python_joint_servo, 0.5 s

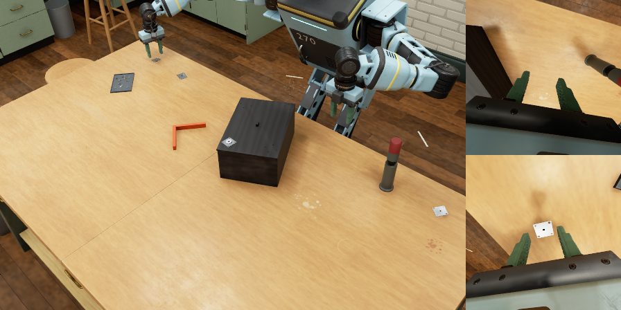R joints 109 82 -97 57 -82 75 -101, 401 -732 44, 0 0 -100, 97 -25 0, 50. L joints 112 68 -66 116 -85 106 -131, 436 351 218, 0 0 -100, 0 100 0, 50. Torso joints 373. Base. Camera 1552 1034 1210, -50 -55 -67, -70 71 -6
right.servo_j([1.910, 1.429, -1.691, 1.000, -1.430, 1.308, -1.764])
right.gripper.move(0.050)
left.servo_j([1.952, 1.188, -1.147, 2.033, -1.478, 1.856, -2.291])
left.gripper.move(0.050)
torso.move(0.373)
base.move(0.000, 0.000, 0.000)

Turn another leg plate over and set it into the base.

right.servo_j([1.898, 1.424, -1.694, 0.994, -1.423, 1.296, -1.767])
